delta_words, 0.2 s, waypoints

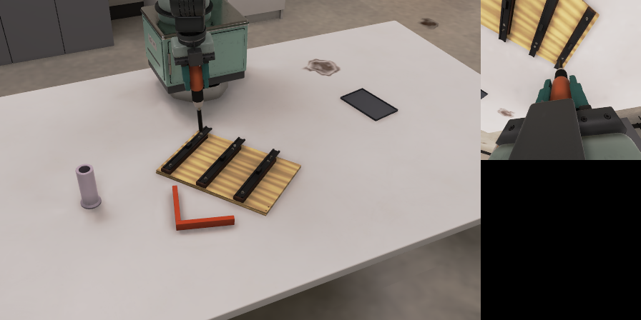R -93 687 1158, 5 99 9, -97 7 -21, 35. Camera 884, 1 63 78, 100 -2 0

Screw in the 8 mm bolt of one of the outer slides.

R down 2 away 2 close 35
